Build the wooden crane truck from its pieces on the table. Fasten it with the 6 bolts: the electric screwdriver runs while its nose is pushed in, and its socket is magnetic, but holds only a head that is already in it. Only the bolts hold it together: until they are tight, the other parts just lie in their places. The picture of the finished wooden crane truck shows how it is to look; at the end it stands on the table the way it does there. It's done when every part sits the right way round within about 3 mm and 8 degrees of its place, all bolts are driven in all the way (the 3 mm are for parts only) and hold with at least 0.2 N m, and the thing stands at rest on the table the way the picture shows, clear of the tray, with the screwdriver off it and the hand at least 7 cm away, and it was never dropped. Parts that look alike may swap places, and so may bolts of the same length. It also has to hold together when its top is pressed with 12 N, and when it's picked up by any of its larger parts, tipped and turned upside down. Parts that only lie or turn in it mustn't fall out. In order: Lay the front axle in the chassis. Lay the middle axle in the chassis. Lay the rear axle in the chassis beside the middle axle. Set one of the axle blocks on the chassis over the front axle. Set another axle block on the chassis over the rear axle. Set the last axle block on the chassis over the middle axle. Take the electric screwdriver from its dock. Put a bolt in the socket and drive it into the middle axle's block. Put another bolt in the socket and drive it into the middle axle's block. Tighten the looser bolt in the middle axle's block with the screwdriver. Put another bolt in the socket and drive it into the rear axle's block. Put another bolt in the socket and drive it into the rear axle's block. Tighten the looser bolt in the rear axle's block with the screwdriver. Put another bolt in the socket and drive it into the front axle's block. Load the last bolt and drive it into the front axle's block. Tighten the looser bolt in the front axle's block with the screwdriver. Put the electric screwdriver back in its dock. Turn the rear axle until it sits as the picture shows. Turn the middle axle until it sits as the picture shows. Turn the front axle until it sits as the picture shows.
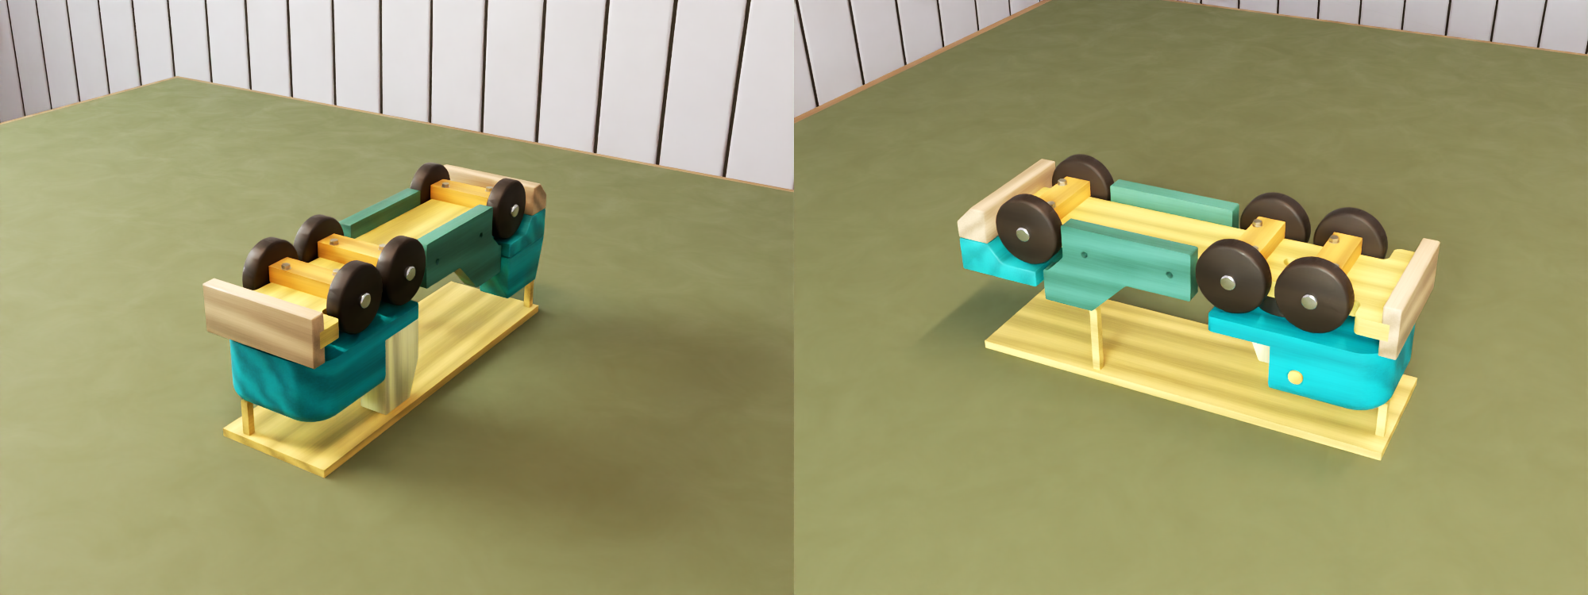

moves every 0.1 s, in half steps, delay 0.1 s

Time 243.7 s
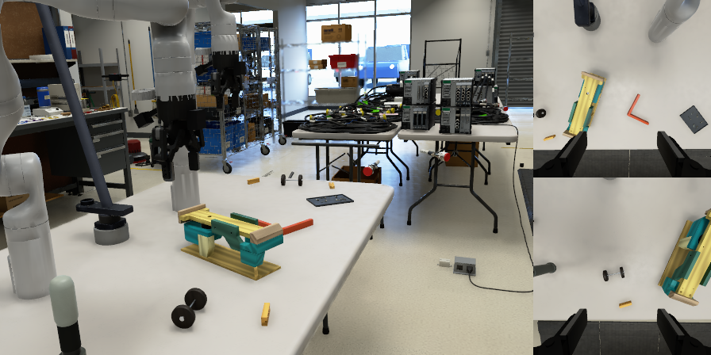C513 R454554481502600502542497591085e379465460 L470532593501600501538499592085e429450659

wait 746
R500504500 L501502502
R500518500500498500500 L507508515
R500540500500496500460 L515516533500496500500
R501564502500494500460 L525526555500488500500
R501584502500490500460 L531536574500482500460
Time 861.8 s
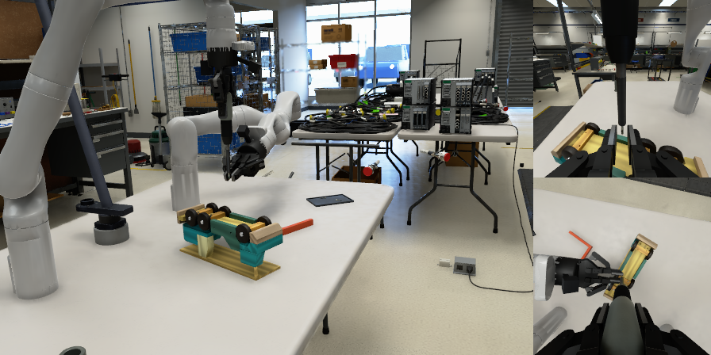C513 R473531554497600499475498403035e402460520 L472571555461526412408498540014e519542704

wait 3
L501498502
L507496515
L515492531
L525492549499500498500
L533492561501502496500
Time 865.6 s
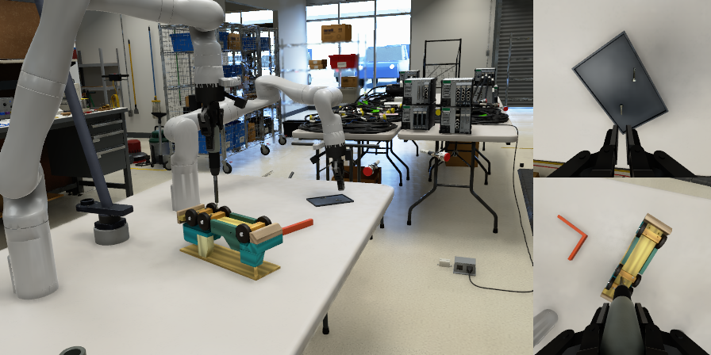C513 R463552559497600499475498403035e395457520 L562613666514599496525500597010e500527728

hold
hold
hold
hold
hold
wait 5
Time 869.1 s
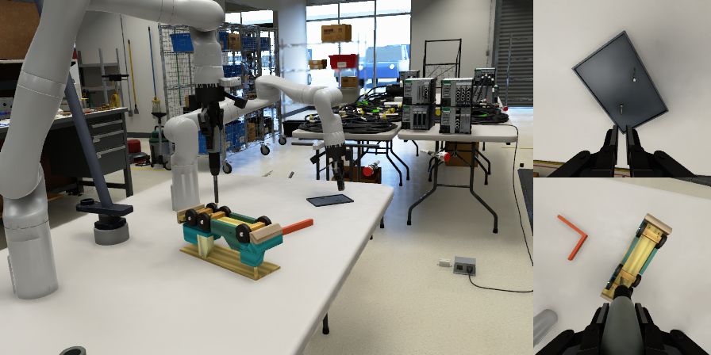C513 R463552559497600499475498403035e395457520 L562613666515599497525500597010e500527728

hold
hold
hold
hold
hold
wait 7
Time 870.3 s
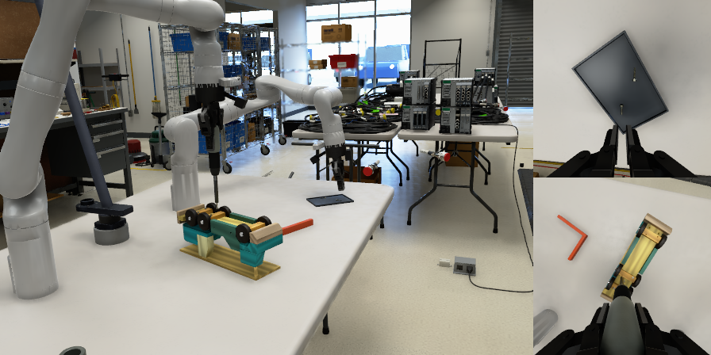C513 R463552559497600499475498403035e395457520 L562613666515599497525500597010e500527728

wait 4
R500502500
R502506499
R502508499
R502508499
R502508499
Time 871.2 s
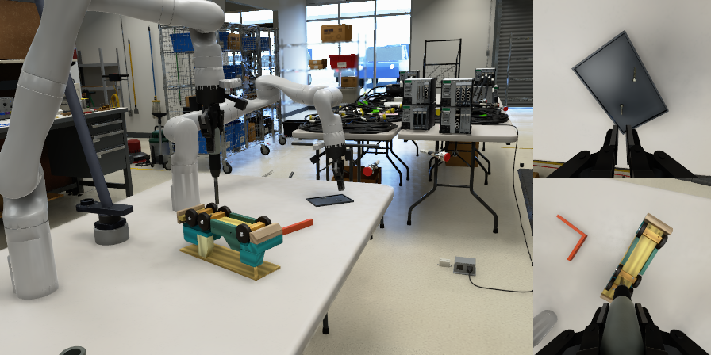C513 R464554559497600499475498403035e396457520 L562613666515599497525500597010e500527728

R502508499
hold
hold
R500498500
hold
hold
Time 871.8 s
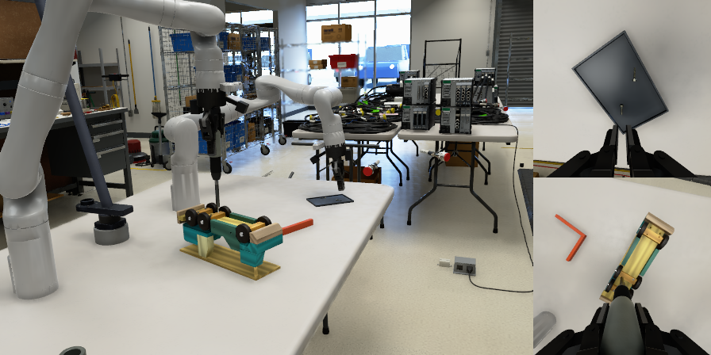C513 R464555558497600499475498403035e396458520 L562613666515599497525500597010e500527728

hold
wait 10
R500500500
R498504501
hold
hold
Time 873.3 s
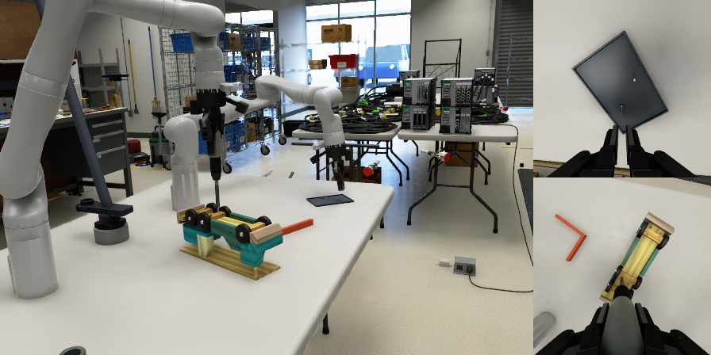C513 R464556558497600499475498403035e396458520 L562613666515599497525500597010e500527728

hold
hold
hold
hold
hold
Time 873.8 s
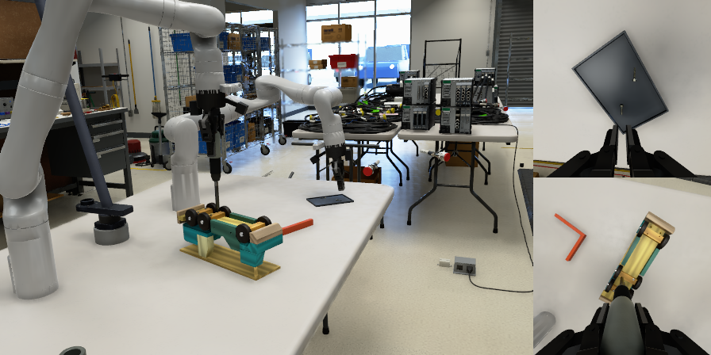C513 R464556558497600499475498403035e396458520 L562613666515599497525500597010e500527728

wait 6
R500500500
hold
R500502500
R500502500
R500502500
R500502500
hold
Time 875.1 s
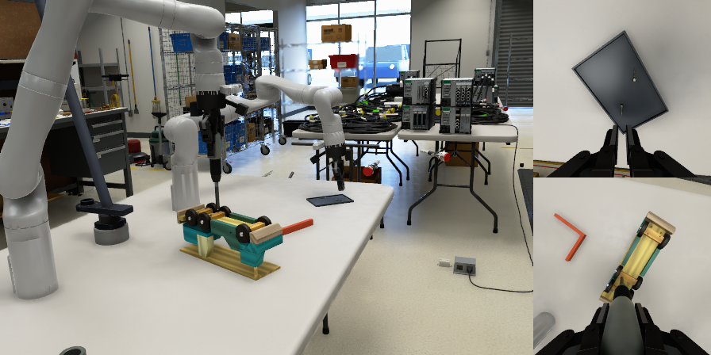C513 R464557559497600499475498403035e397458520 L562613666515599497525500597010e500527728

R499502498
R500502500
R500502500
hold
hold
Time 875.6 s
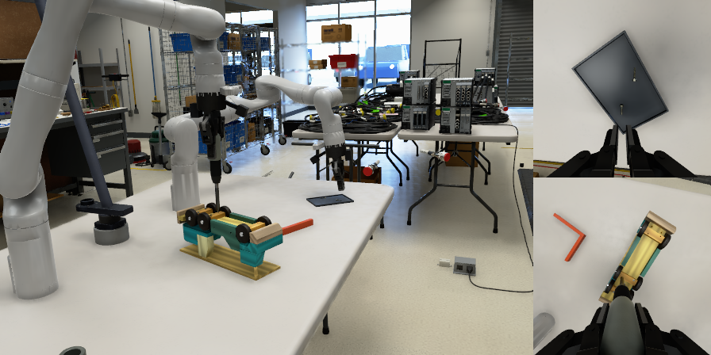C513 R464557558497600499475498403035e397458520 L562613666515599497525500597010e500527728

hold
hold
hold
hold
hold
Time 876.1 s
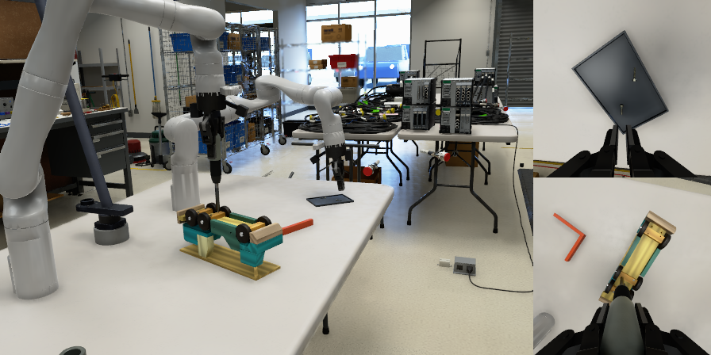C513 R464557558497600499475498403035e397458520 L562613666515599497525500597010e500527728

hold
hold
hold
hold
hold
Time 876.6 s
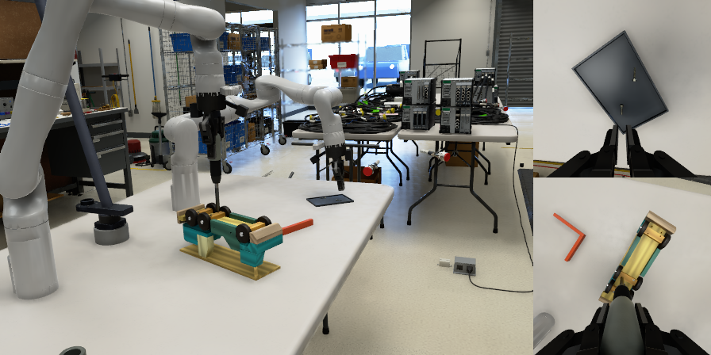C513 R464557558497600499475498403035e397458520 L562613666515599497525500597010e500527728

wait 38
R500504500
R500506500
R500508500
R500508500
R500508500
R500510500
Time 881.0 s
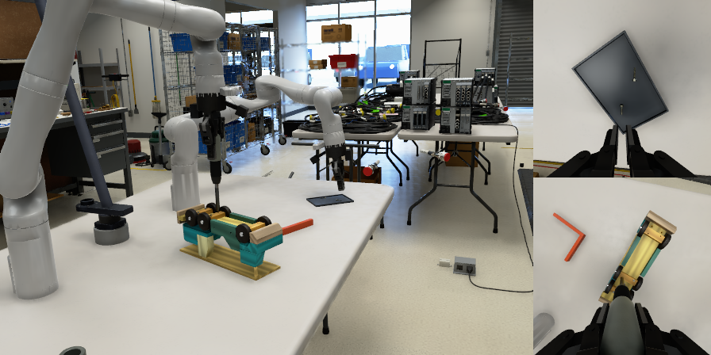C513 R464558558497600499475498403035e397458520 L562613666515599497525500597010e500527728

hold
hold
hold
R500508500
R500510500
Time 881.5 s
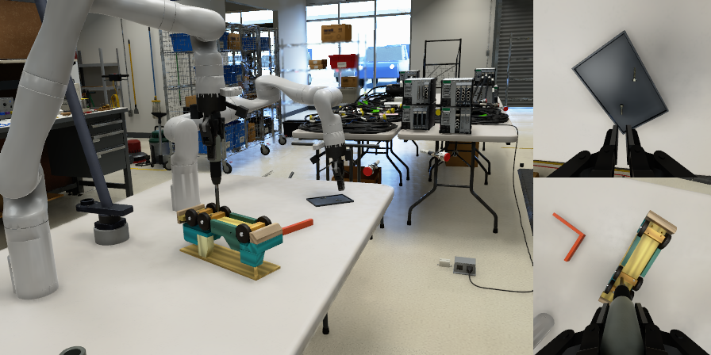C513 R464558558497600499475498403035e397458520 L562613666515599497525500597010e500527728

hold
hold
hold
hold
hold
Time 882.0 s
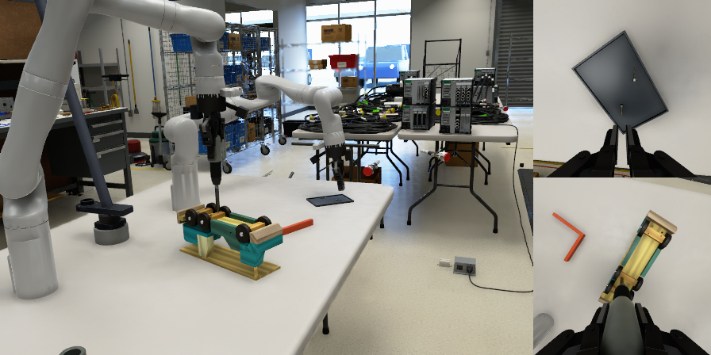C513 R464559558497600499475498403035e397458520 L562613666515599497525500597010e500527728

R500508500
hold
hold
R500510500
hold
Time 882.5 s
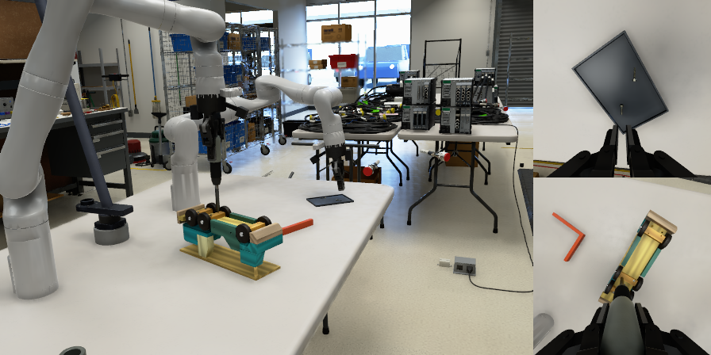C513 R464559558497600499475498403035e397458520 L562613666515599497525500597010e500527728

R500508500
hold
R500508500
hold
hold
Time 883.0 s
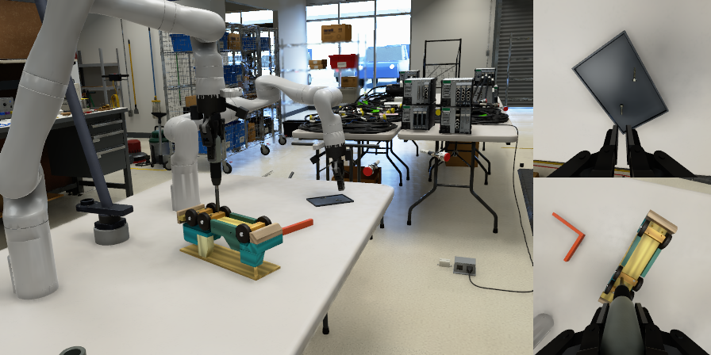C513 R464559558497600499475498403035e397458520 L562613666515599497525500597010e500527728

R500510500
hold
hold
hold
hold
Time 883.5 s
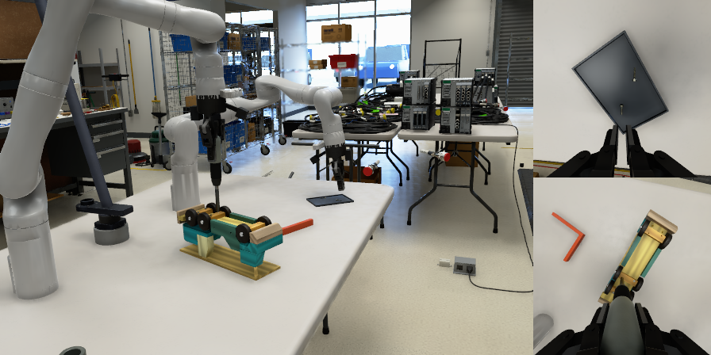C513 R464559558497600499475498403035e397458520 L562613666515599497525500597010e500527728

hold
hold
hold
R500508500
hold
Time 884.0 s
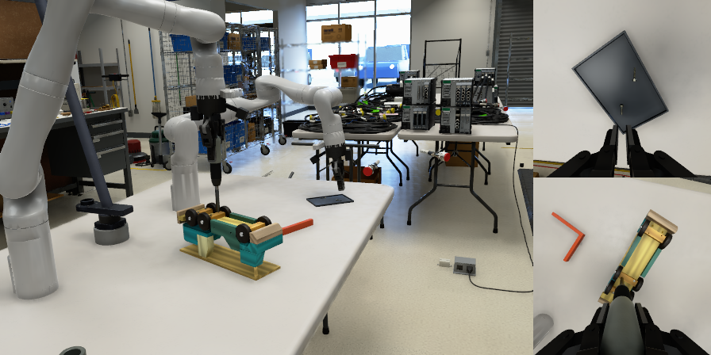C513 R464559558497600499475498403035e397458520 L562613666515599497525500597010e500527728

hold
R500508500
hold
R499510498
hold
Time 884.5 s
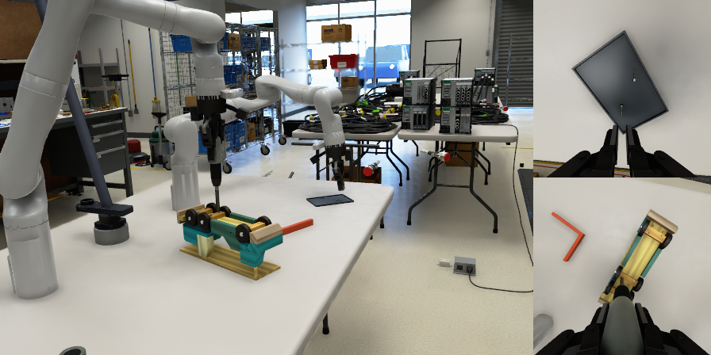C513 R464560558497600499475498403035e397458520 L562613666515599497525500597010e500527728

hold
hold
R500508500
hold
hold
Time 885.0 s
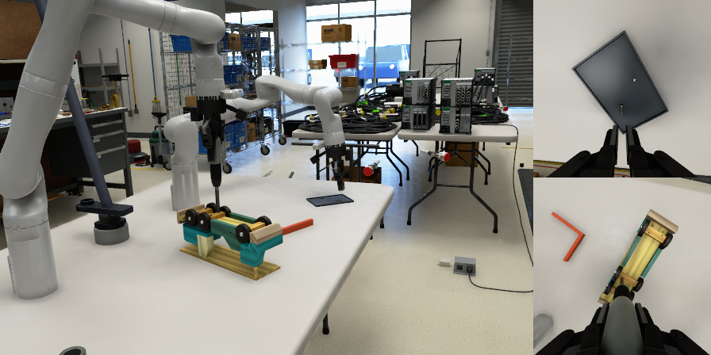C513 R464560558497600499475498403035e397458520 L562613666515599497525500597010e500527728

hold
R499508498500502500500
hold
R500508500
hold
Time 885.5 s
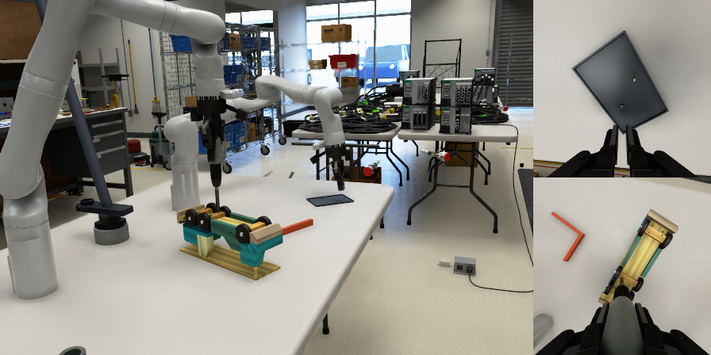C513 R464560558497600499475498403035e397458520 L562613666515599497525500597010e500527728

hold
hold
hold
hold
hold
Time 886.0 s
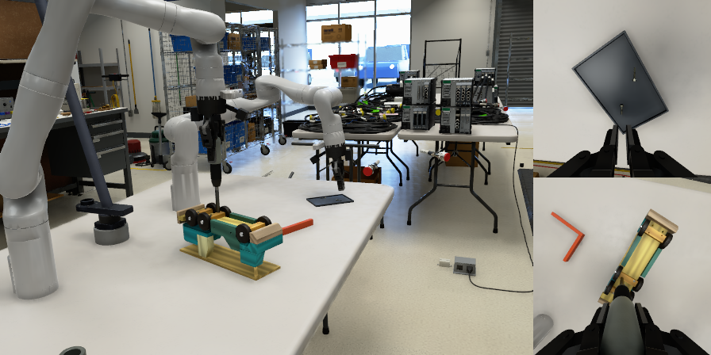C513 R464560559497600499475498403035e397458520 L562613666515599497525500597010e500527728

hold
hold
hold
hold
hold
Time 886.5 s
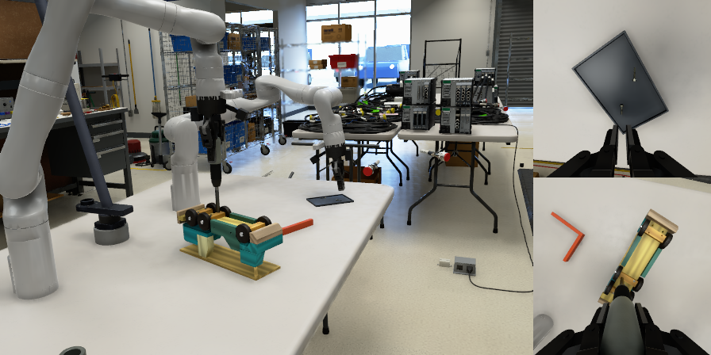C513 R464560559497600499475498403035e397458520 L562613666515599497525500597010e500527728

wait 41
R499504498
R499498498
R500494500
R500490500
R500486500
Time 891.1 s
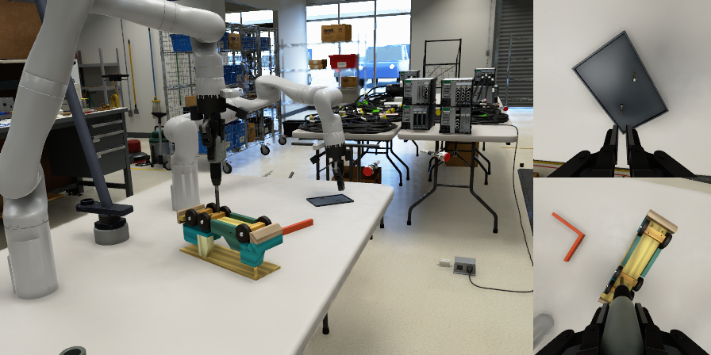C513 R464559558497600499475498403034e397458520 L562613666515599497525500597010e500527728

R500480500
R501480502
R500486500
R500490500
hold
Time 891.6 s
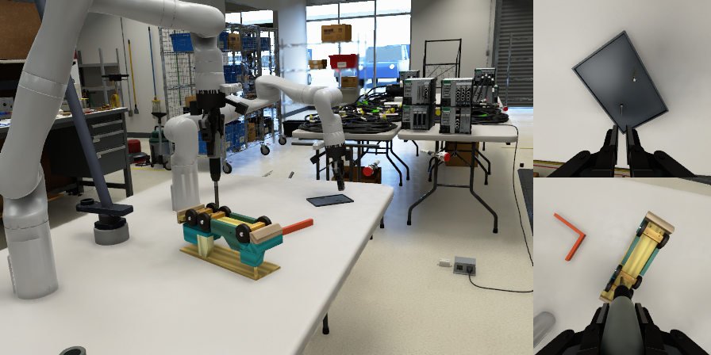C513 R464555558497600499475498403034e396458520 L562613666515599497525500597010e500527728

hold
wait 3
R496498493
R488498477
R483496463
R483496461
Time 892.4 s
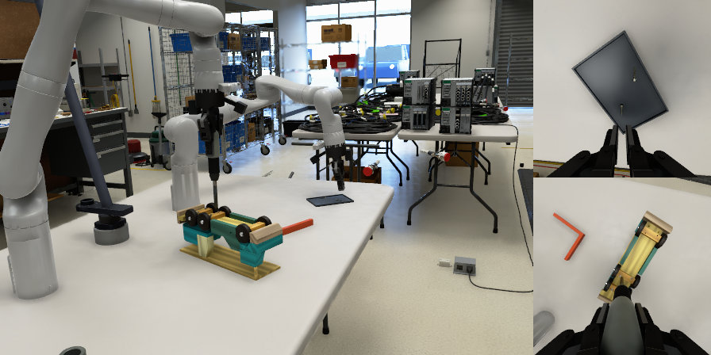C513 R462555555497600498475498403034e393456518 L562613666515599497525500597010e500527728

R486496471
R492498484
hold
hold
hold
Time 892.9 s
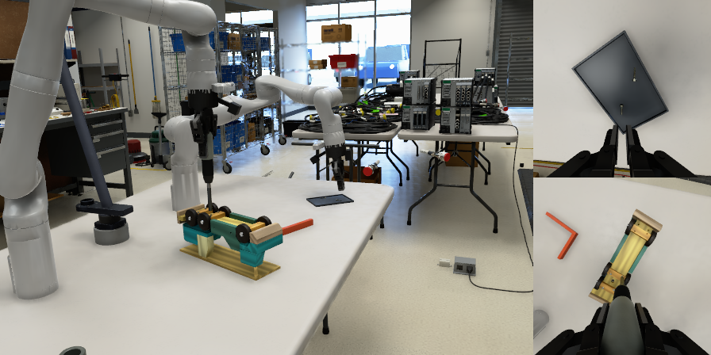C513 R460555550497600499475498403034e391455516 L562613666515599497525500597010e500527728

hold
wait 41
R500500500
R502502499
R502504499
hold
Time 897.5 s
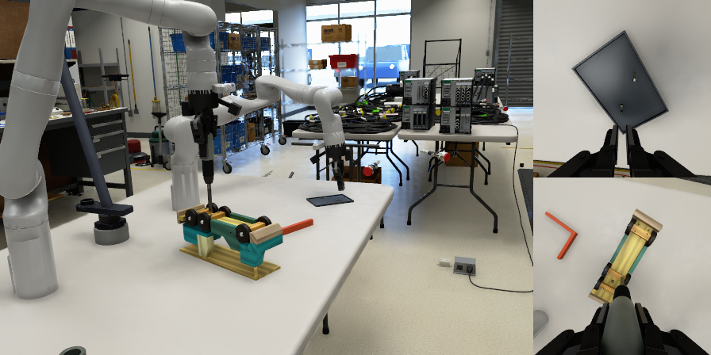C513 R460556550497600499475498403034e391455516 L562613666515599497525500597010e500527728

R500498500
hold
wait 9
R500502500
R500506500
R500510500
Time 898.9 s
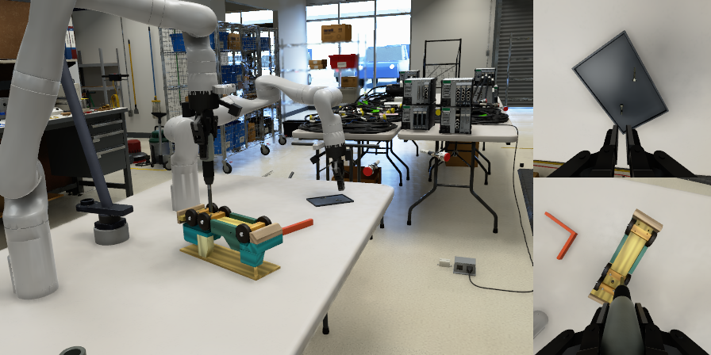C513 R460557550497600499475498403034e391455516 L562613666515599497525500597010e500527728

R500510500
R500510500
R500510500
R500512500
hold
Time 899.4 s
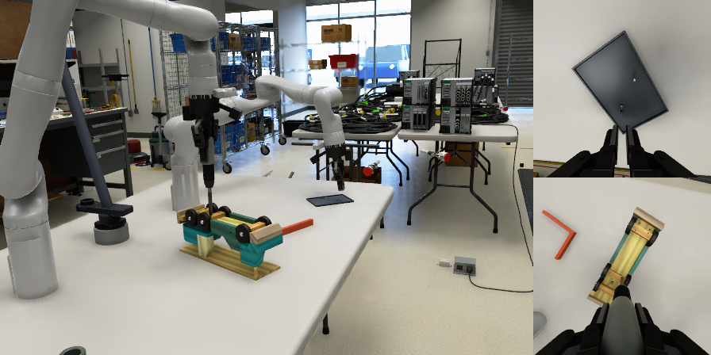C513 R460559550496600499475498403034e392456517 L562613666515599497525500597010e500527728

hold
hold
R500506500
hold
R500508500
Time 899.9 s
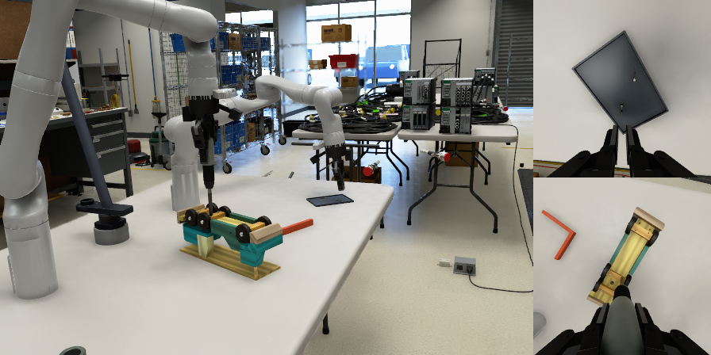C513 R460559550497600498475498403034e392456517 L562613666515599497525500597010e500527728

hold
R499508498
R497510499
hold
R500510500
